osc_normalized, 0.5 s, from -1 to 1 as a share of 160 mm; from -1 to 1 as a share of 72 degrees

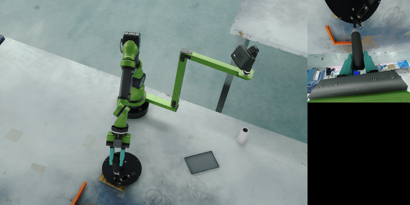R 468 123 963, 56 17 -81, -29 96 0, 31. Camera 1297 494 2383, -64 -19 -75, -37 92 9

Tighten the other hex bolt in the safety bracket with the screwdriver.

[0.020, -0.005, 0.052, 0.014, 0.001, 0.000, 0.99]
